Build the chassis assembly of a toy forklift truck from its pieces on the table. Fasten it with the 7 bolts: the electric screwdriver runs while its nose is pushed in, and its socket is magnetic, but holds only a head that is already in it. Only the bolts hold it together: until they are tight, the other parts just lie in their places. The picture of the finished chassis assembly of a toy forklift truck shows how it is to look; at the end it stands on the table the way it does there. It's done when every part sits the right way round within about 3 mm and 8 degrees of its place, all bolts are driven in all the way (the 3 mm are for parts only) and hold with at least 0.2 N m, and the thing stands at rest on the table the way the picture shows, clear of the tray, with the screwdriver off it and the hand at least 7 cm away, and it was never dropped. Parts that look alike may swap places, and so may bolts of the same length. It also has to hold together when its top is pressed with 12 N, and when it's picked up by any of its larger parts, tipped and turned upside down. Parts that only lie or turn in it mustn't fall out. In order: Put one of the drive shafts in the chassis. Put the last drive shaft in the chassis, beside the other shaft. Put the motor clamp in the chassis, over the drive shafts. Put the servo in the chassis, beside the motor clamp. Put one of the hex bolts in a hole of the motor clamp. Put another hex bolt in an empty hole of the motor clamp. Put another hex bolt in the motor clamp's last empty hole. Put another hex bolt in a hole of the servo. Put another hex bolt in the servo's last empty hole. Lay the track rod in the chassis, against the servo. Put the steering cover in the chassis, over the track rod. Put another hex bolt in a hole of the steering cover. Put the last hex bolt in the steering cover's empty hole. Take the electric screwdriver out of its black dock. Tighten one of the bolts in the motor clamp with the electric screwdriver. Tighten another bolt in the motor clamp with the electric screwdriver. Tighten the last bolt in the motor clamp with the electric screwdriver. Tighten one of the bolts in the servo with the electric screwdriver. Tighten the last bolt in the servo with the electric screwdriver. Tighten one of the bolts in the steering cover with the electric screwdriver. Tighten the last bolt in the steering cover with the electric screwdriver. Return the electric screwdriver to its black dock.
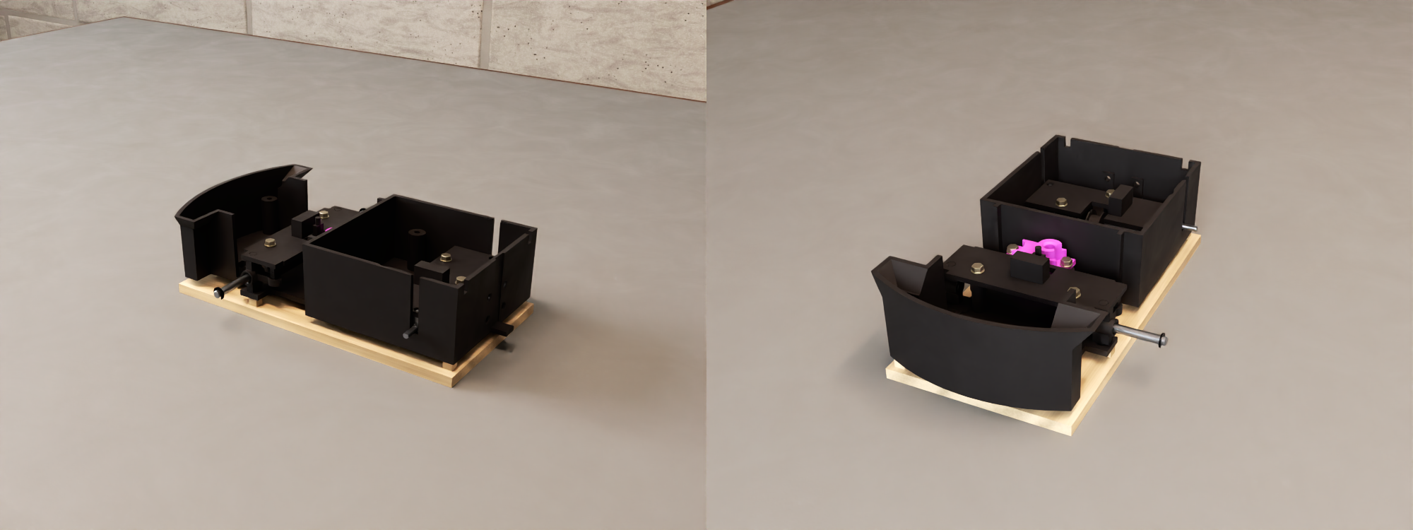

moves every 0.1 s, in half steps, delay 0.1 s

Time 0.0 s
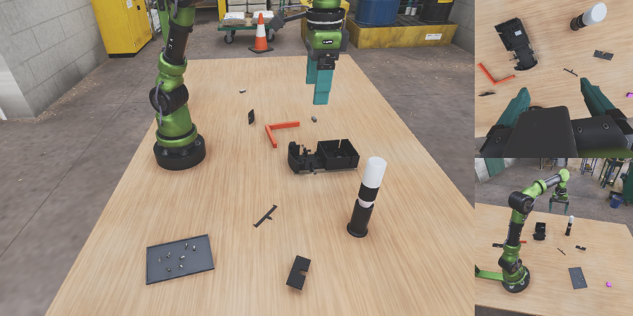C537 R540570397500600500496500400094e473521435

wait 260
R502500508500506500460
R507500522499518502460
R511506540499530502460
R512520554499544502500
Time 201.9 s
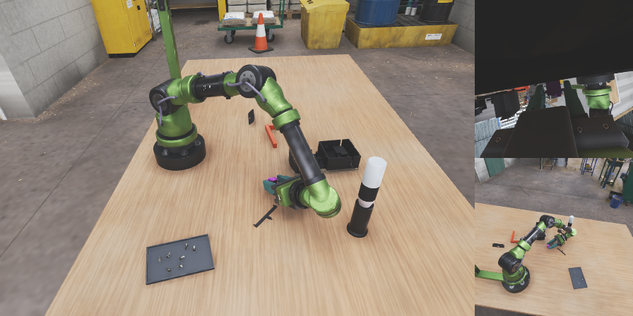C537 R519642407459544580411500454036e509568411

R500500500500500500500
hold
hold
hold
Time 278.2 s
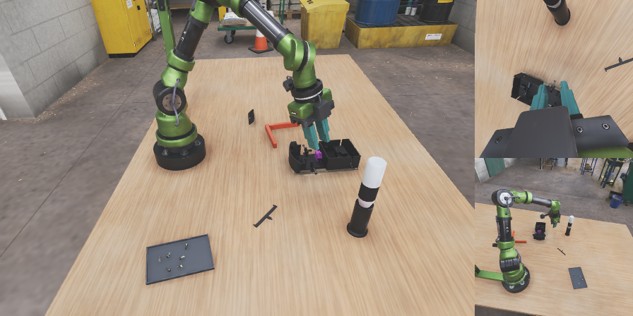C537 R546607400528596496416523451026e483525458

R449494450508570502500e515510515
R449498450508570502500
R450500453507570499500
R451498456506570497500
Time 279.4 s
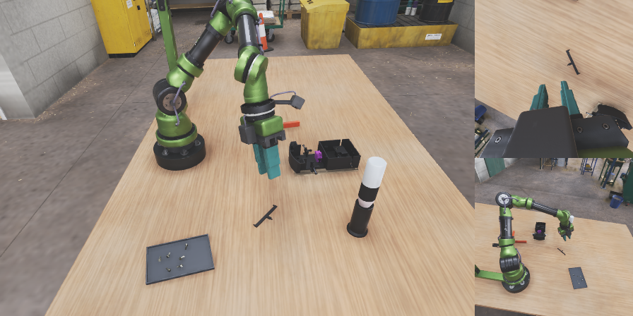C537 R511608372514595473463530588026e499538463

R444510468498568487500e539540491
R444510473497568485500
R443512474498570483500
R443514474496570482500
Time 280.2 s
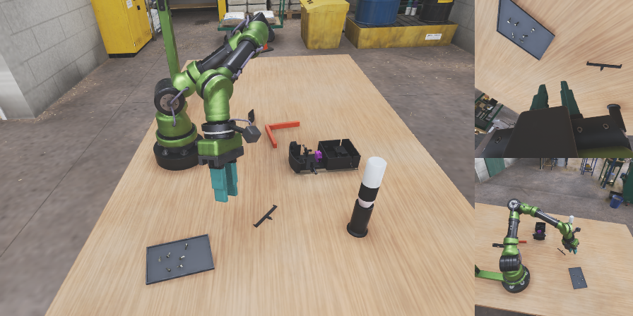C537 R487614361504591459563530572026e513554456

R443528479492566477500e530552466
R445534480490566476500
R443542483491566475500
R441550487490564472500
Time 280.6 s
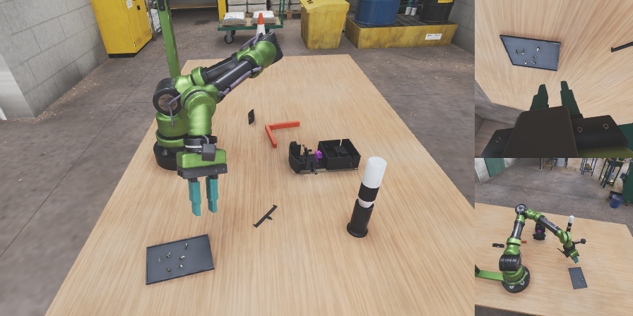C537 R476620357499589454591520537026e517562451

R445562489489560474500
R449576489489554478500
R459576492492540482500
R477560497494522490500e508554477
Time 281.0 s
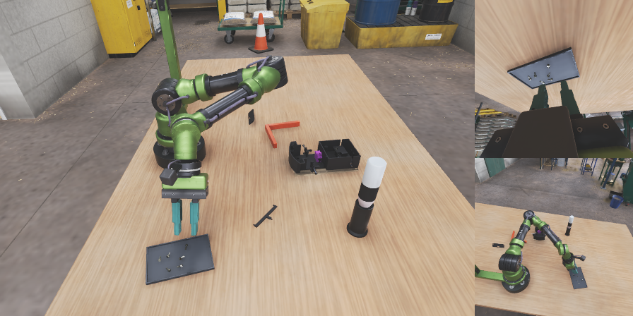C537 R464636354494585448600502492026e521578439

R492538498497508496500
R498518499
hold
hold
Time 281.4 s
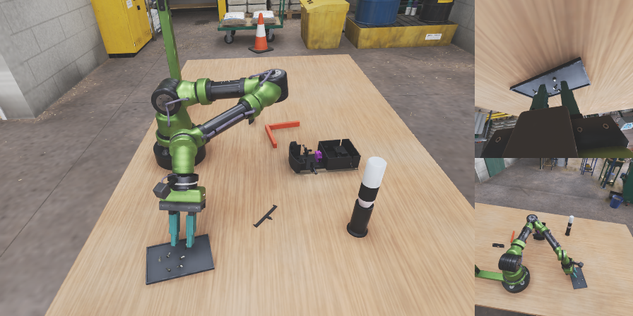C537 R463641354494585448599500488026e522583438

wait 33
R502502501500500500487
R504508500
R504512500
R504510502
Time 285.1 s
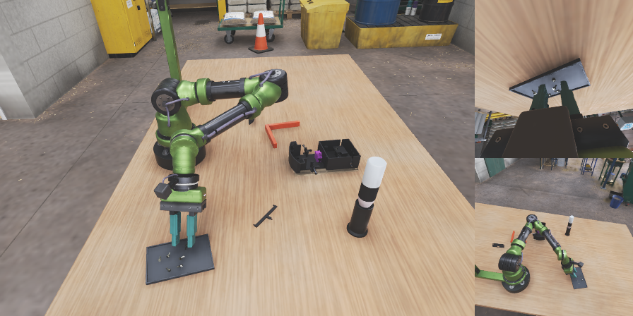C537 R463642354494585448599500488026e522583438

R501508503
R499506502500502500500
hold
hold
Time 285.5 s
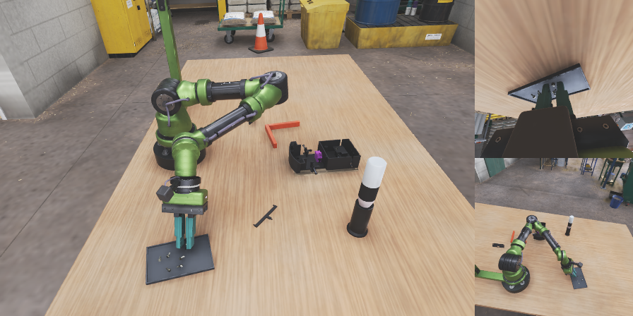C537 R464644354493585448599500488013e522585439

R500500500500500500487
hold
hold
hold
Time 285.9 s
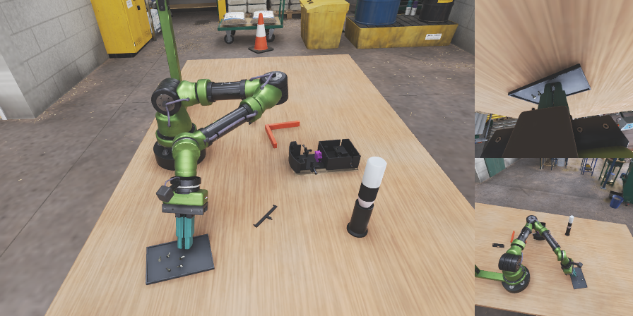C537 R464644354493585448599500488006e522585439

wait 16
R500498500
R501492498
R501482498
R502472501
R516466508504490505500
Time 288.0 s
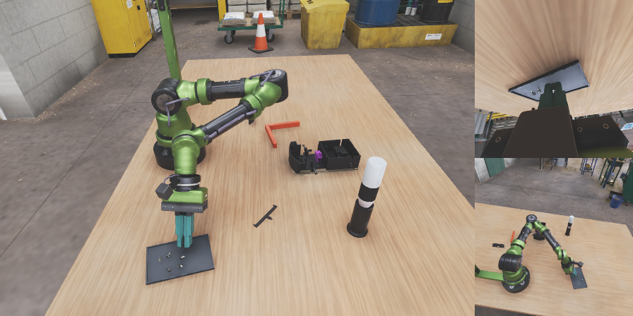C537 R464640354493585447599500488006e522582439

R540464519510478510500e498468538
R567466527517464516500
R588472535522452518500
R594478545525444520500
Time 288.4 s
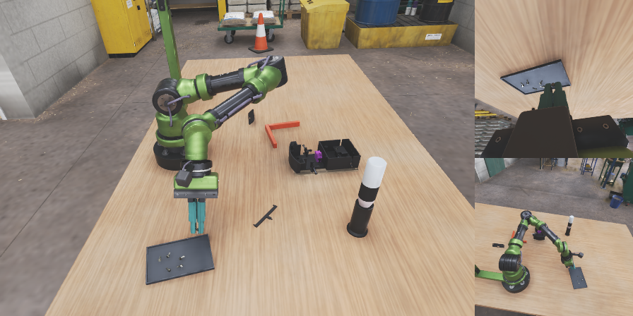C537 R477633360496590456599511513006e521574450

R591484555525440520500
R586486564526440516500
R585488570525438513500
R585488575524436510500
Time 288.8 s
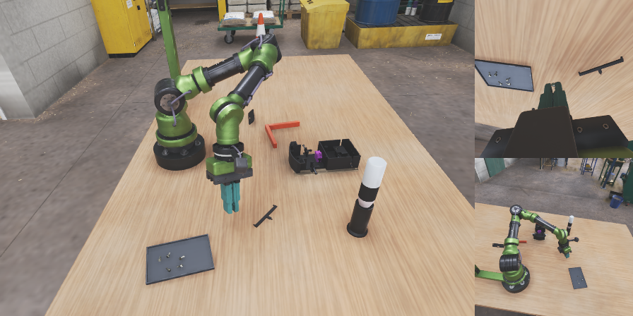C537 R496630373500596472581516557006e516563463

R582488580523436508500
R574490587524436506500
R566494592523434503500e460454537
R558498595522434501500
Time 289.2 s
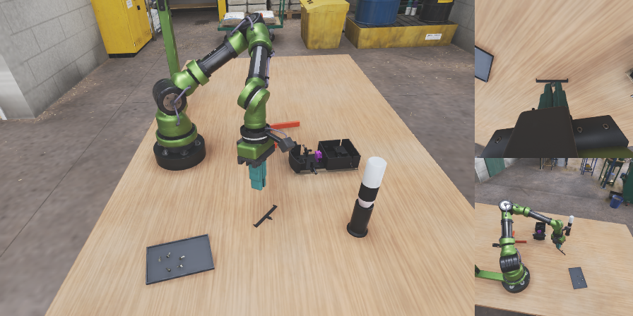C537 R510628389504599488549509587006e510555471

R551502595522434498500
R544502596522434493500
R540500599521436491500
R535502600518436487500
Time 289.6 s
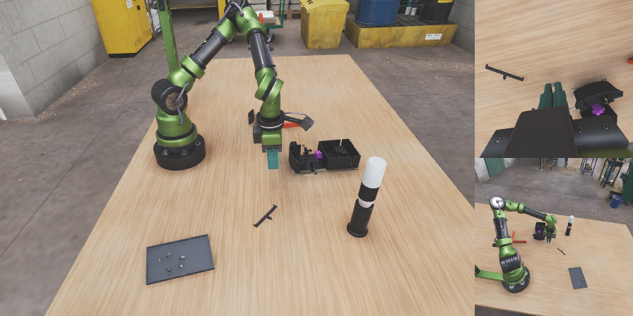C537 R521628410508600506501494600006e501545477

R529504602517436484500
R522504603518436483500
R518504602517436482500
R511506603517436477500
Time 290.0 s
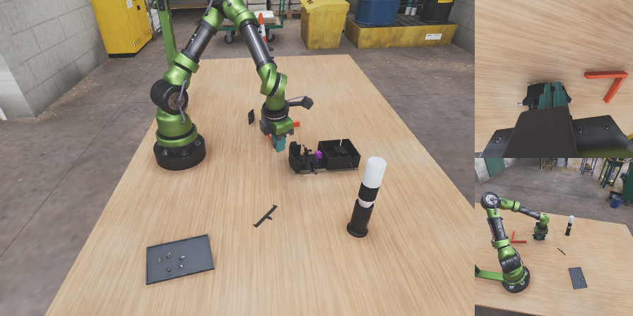C537 R526628431512597523454485587006e490535478

R503508604516438474500e460470490
R495510602515440472500
R489512601514440469500
R488520586512448473500
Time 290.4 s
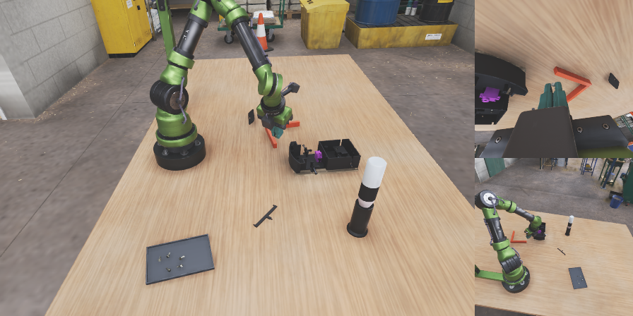C537 R526631456516589542414492551006e479527475

R487528566510460478500
R490532540506476485500
R495530518
R501522503
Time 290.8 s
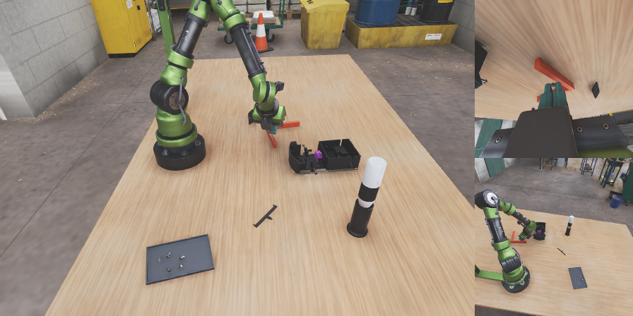C537 R524636466517585549405500533006e480527474

hold
R500502500
hold
hold
hold
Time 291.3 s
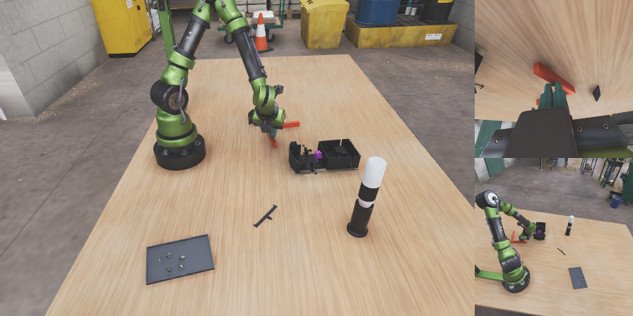C537 R524638466517585549406500533006e483529475

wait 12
R500502500
hold
R498504499
R498504499500500500516
hold
